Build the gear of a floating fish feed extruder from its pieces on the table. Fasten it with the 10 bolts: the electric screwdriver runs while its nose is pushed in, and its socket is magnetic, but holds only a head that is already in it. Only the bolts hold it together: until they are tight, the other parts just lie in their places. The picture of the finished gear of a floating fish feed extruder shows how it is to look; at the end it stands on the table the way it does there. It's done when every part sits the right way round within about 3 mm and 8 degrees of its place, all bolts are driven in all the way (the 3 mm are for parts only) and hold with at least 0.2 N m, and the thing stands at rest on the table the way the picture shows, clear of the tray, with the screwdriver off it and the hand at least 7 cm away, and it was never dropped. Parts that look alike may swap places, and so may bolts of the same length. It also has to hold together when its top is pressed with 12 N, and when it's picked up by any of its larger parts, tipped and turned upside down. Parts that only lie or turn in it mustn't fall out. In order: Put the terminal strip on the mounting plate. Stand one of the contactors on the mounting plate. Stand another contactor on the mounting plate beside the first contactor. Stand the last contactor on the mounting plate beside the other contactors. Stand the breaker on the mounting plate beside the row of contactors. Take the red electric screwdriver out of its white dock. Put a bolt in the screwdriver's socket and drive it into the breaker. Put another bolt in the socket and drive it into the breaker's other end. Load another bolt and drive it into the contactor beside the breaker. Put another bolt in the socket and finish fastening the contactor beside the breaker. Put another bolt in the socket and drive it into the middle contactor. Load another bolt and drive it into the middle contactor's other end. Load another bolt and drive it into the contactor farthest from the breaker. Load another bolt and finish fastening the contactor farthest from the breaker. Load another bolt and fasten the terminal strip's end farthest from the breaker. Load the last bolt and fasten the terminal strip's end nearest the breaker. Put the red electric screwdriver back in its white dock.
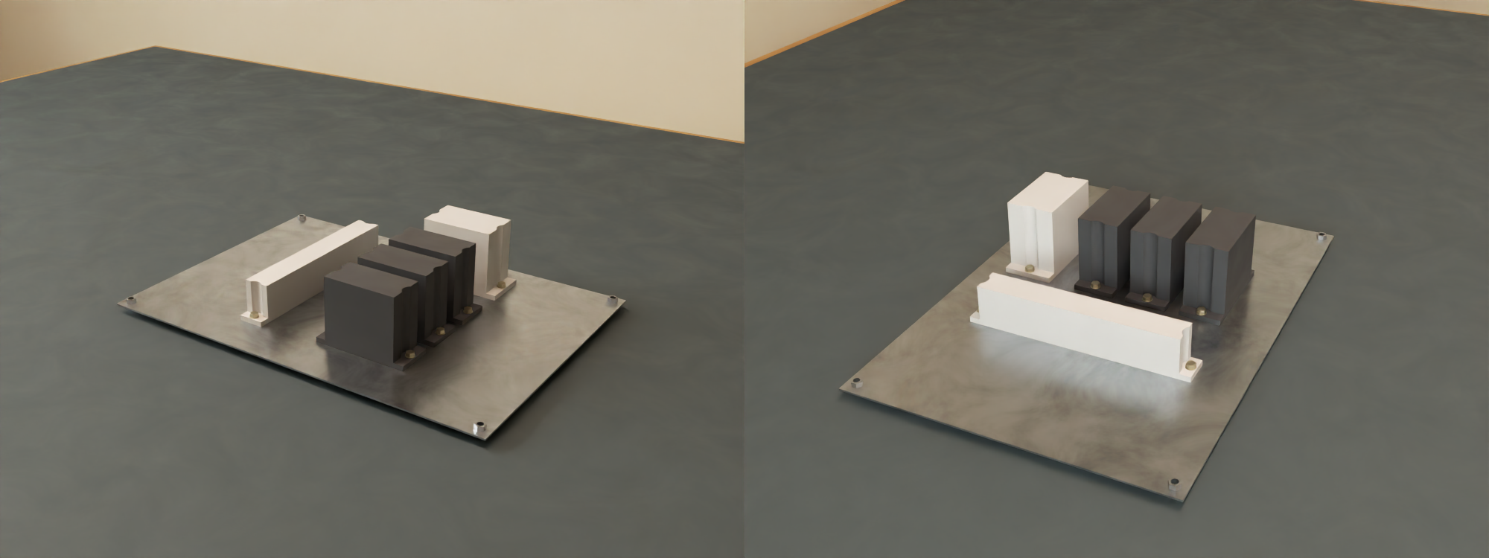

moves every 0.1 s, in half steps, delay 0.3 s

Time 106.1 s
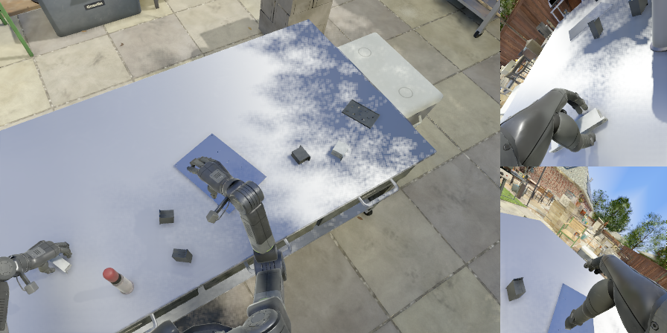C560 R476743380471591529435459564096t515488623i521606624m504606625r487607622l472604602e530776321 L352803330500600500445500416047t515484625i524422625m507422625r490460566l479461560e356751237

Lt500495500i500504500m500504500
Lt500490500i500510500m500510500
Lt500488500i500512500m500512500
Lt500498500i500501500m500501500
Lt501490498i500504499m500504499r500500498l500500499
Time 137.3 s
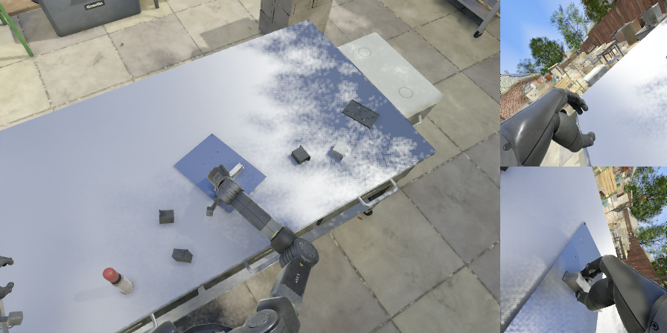C560 R490800409530589534426500567011t514535624i524560625m506561624r490543556l478542551e551764326 L350744306488591541522542412044t515483624i524424625m507424625r490460566l479461560e351749198

Rt501491500i500510500m500507500r500498504l500498504
Rt501492500i500508500r500499503l500499503
Ri500504500r500498506l501498505
R501494498m500501501r500499504l500500503
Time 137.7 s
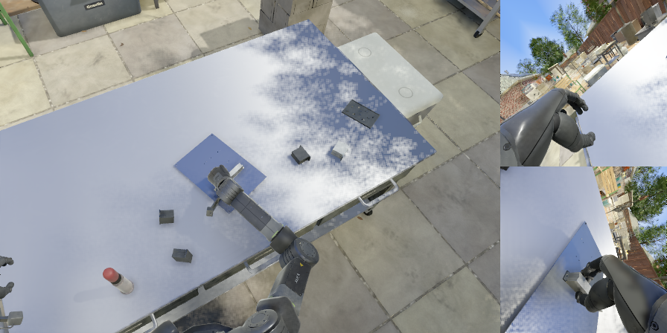C560 R490801409530589534426500567019t514531624i524564625m506565625r490543556l478542552e551764326 L350744306488591541522542412044t515483624i524424625m507424625r490460566l479461560e351749198

R501476498r500500504l500500503
R501452498r500500504l500499503
R500436500
R500436500
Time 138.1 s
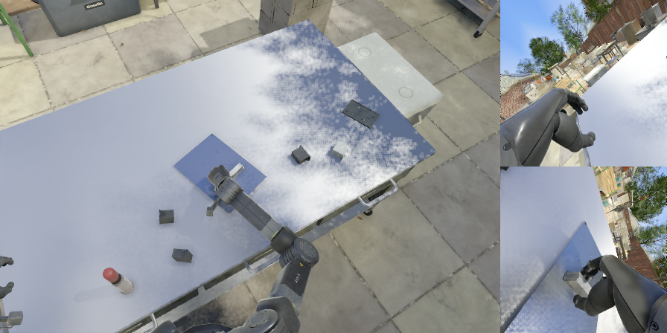C560 R490800409530589534426500567031t515524624i524570625m506570625r490541563l478540557e551764326 L350744306488591541522542412044t515483624i524424625m507424625r490460566l479461560e351749198

R500456500
hold
R501496498
hold
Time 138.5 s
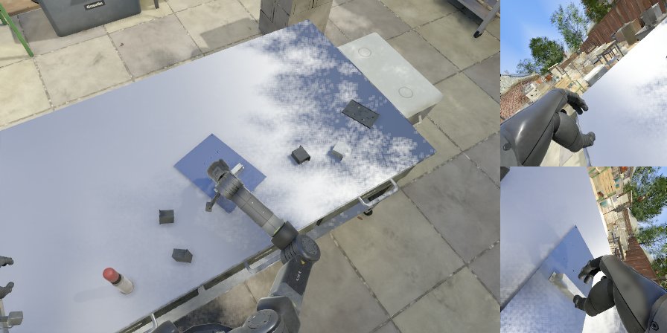C560 R490789410530589534426499567031t515524624i524570625m506570625r490541566l478539559e552761328 L350744306488591541522542412044t515483624i524424625m507424625r490460566l479461560e351749198

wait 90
R501494498 L504496501
R499474491501500504500 L523492512497502503500
R495448483499500508500 L548488525492504506500
R491422471498498516500 L575482541488506511500
R487408459498498525500 L592478551487508512500
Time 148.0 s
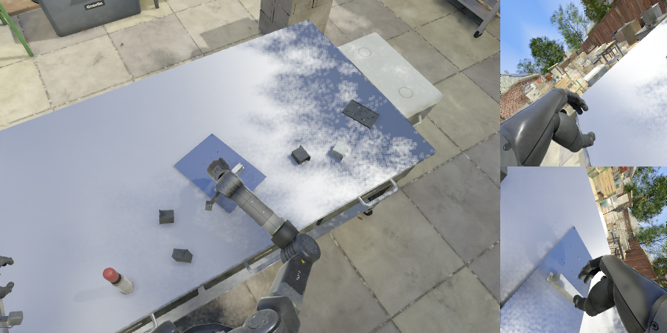C560 R490788409530589534426500567031t515524624i524570625m506570625r490541566l478539559e552760328 L350744307488591541522542412044t515483624i524424625m507424625r490460566l479461560e351749199

R482404447498496531500 L601480557487510514500
R478406437496496537500 L607486557484510516500
R476408430496496541500 L609494551484510516500
R476414428496496543500 L609502545485510514500
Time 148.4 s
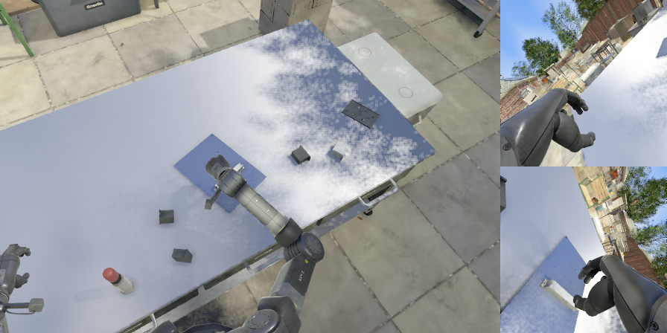C560 R487775405521592534426492567031t515524624i524570625m506570625r490541566l478539559e555757329 L362742314484592535516537409044t515483624i524424625m507424625r490460566l479461560e350750215

R474414428496496541500 L610514536485510514500
R475420432495496539500e505512485 L610524532487508514500
R479436444495496532500 L607532527487508512500
R484454461498496525500 L607538521487508512500
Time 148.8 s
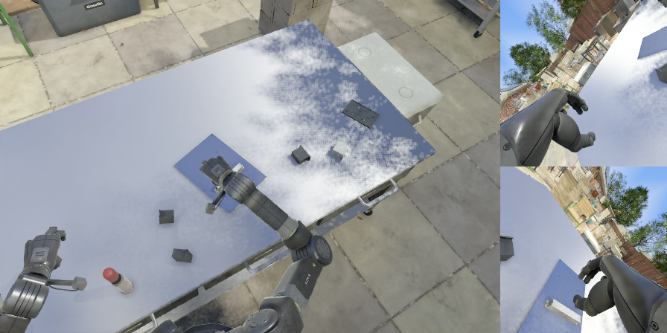C560 R482757392495595532429474565031t515524624i524570625m506570625r490541566l478539559e561757326 L383741324477594526507528404044t515483624i524424625m507424625r490460566l479461560e355748240

R491476478 L607548516488508511500
L604554513488508511500
L601558508490508509500e560512553
L598560505491506507500e547492548
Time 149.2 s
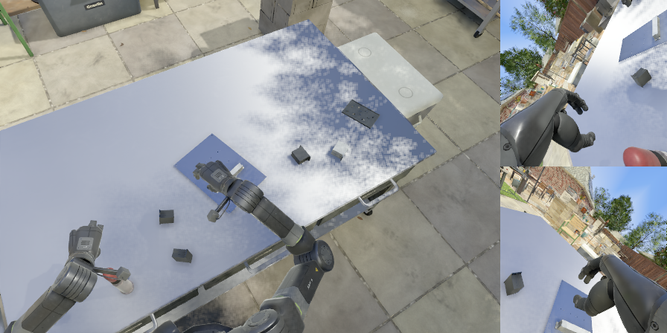C560 R477745381473592530434460564031t515524624i524570625m506570625r490541566l478539559e561758324 L404747329469593519499519402044t515483624i524424625m507424625r490460566l479461560e365747258

L597562502494506506500e538470549
L597564502494506506500e540460550
L595564501494504506500
L597562502492504506500t500501500i500499500m500499500e576504543
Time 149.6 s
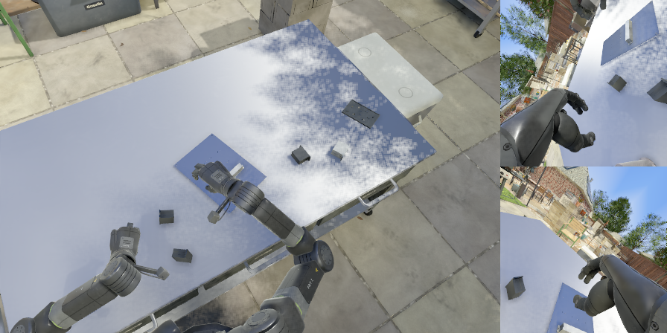C560 R477744380471591530435459564031t515524624i524570625m506570625r490541566l478539559e561759324 L424758331464592513493512401044t515483624i524424625m507424625r490460566l479461560e377749269

L600556505491506507500e583498546
L598546511491506507500t500502500i500498500m500499500e580472549
L586534513494506506500
L567522513494504504500e565484527
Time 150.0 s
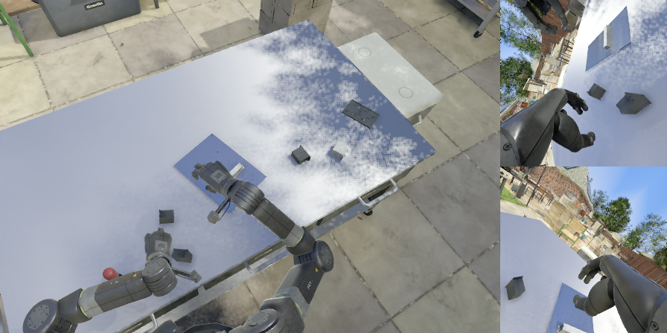C560 R477744380472591530435459564031t515524624i524570625m506570625r490541566l478539559e561759324 L443771332459591510490506401044t515483624i524424625m507424625r490460566l479461560e388745278

L536510506
L513500500
hold
hold
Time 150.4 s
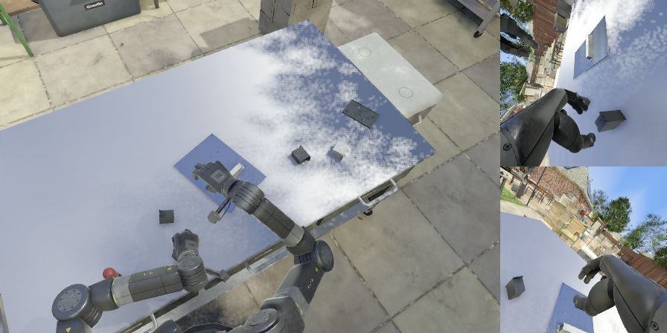C560 R477744380472591530435459564031t515524624i524570625m506570625r490541566l478539559e561759324 L460779335455589506486500401047t515484624i524423625m507423625r490460566l479461560e403741286

hold
L501498498
hold
hold
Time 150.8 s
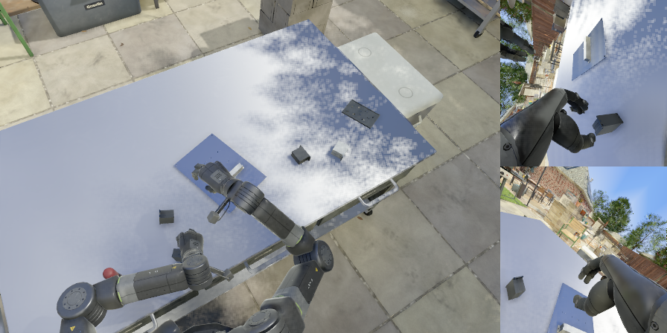C560 R477744380471591530435459564031t515524624i524570625m506570625r490541566l478539559e561759324 L462779335455589506486499401047t515484624i524422625m507423625r490460566l479461560e405741286

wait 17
L499502497
L497522497
L494542498
L490556499
L485558499
L481554500
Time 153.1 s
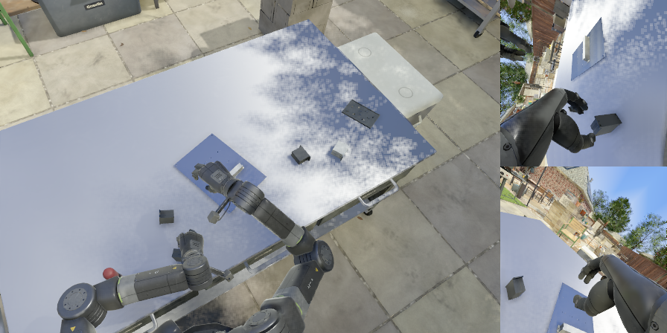C560 R477744380471591530435459564031t515524624i524570625m506570625r490541566l478539559e561759324 L462782335455589506486499401047t515484624i524422625m507423625r490460566l479461560e405742286

L481544500
L487526500e495520490
hold
hold
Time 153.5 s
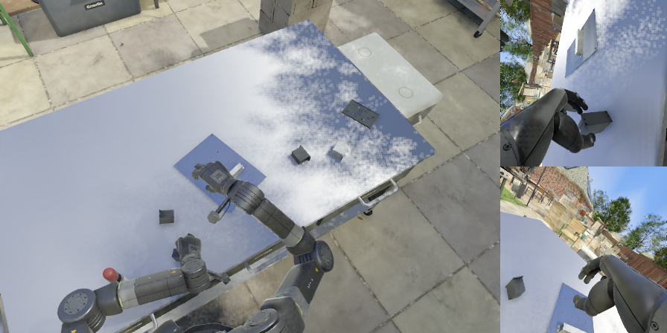C560 R477744380471591530435459564031t515524624i524570625m506570625r490541566l478539559e561759324 L459793335455589506486499401047t515484624i524422625m507423625r490460566l479461560e403747283

hold
Lt500496500i500503500m500504500
Lt500491500i500509500m500509500
Lt500488500i500512500m500512500
Lt500489500i500510500m500506500
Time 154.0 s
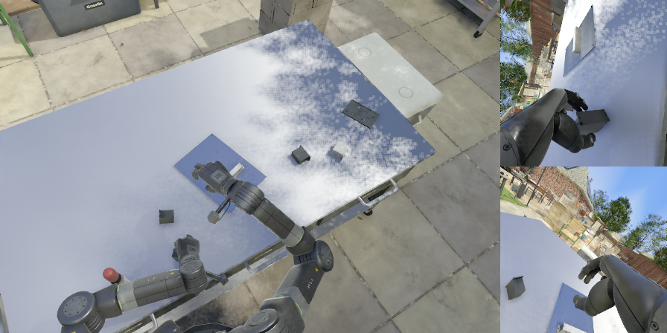C560 R477744380471591530435459564031t515524624i524570625m506570625r490541566l478539559e561759324 L458796336455589506486499401047t515484624i524422625m507423625r490460566l479461560e402750282

Lt500497500m500505500
Li500501500m499503499
Lt501493498i499504499m499506498r500500498l500500498
Lt502486496i499506498m499507497r500500497l500500497
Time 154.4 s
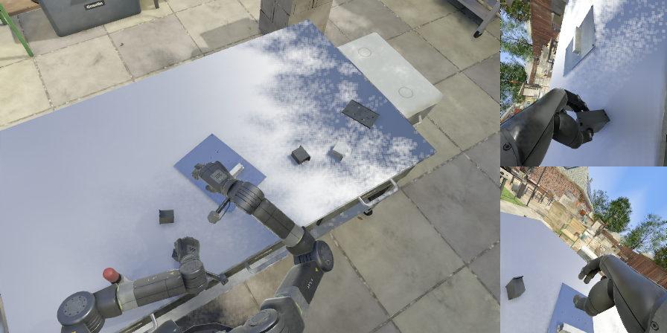C560 R477744380471591530435459564031t515524624i524570625m506570625r490541566l478539559e561759324 L458796336455589506486500401027t515474624i524433626m507433626r490460566l479461560e402750282

Lt502485496i499507498
Lt501485496i499509498m500509497r500500497l501500497
Lr500500497
Lr500500497l500500498
